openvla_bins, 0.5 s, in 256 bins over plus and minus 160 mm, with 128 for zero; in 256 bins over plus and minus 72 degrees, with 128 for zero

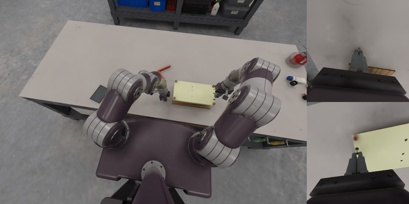R 450 -47 889, -1 40 91, -99 -15 6, 6. L 97 -20 1016, 21 43 88, 16 -90 40, 2. Base. Camera 940, 0 -40 -92

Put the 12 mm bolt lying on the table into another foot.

129 131 136 130 127 128 0 128 128 128 128 128 128 1 128 128 128
